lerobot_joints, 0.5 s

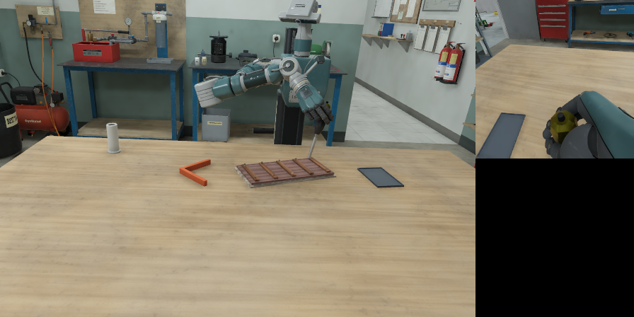R joints 77 44 -63 123 63 -70 92, 501 30 191, -2 62 -78, 100 -2 -4, 0, tips 15 40 122, 24 48 123, 6 50 123, -10 44 55, -22 42 51. Torso joints 535. Base. Camera 1684 -306 527, -92 2 -38, 1 100 4
{"j1.pos": 77.3, "j2.pos": 43.8, "j3.pos": -62.8, "j4.pos": 123.2, "j5.pos": 62.7, "j6.pos": -70.1, "j7.pos": 92.4, "grip.pos": 0, "thumb_x.pos": 14.9, "thumb_y.pos": 39.9, "thumb_z.pos": 121.6, "index_x.pos": 23.8, "index_y.pos": 48.4, "index_z.pos": 123.2, "middle_x.pos": 6.0, "middle_y.pos": 50.0, "middle_z.pos": 123.4, "ring_x.pos": -10.0, "ring_y.pos": 43.8, "ring_z.pos": 55.2, "little_x.pos": -21.9, "little_y.pos": 42.0, "little_z.pos": 51.0, "t1.pos": 535.3, "forward.pos": 0.0, "left.pos": 0.0, "turn_left.pos": 0.0}

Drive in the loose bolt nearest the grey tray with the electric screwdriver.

{"j1.pos": 67.7, "j2.pos": 60.4, "j3.pos": -56.4, "j4.pos": 129.7, "j5.pos": 69.3, "j6.pos": -55.0, "j7.pos": 88.0, "grip.pos": 0, "thumb_x.pos": 14.8, "thumb_y.pos": 68.7, "thumb_z.pos": 106.7, "index_x.pos": 20.4, "index_y.pos": 38.9, "index_z.pos": 118.8, "middle_x.pos": 4.3, "middle_y.pos": 35.2, "middle_z.pos": 112.6, "ring_x.pos": -10.0, "ring_y.pos": 42.4, "ring_z.pos": 56.6, "little_x.pos": -21.2, "little_y.pos": 41.3, "little_z.pos": 51.3, "t1.pos": 539.3, "forward.pos": 0.0, "left.pos": 0.1, "turn_left.pos": 0.0}
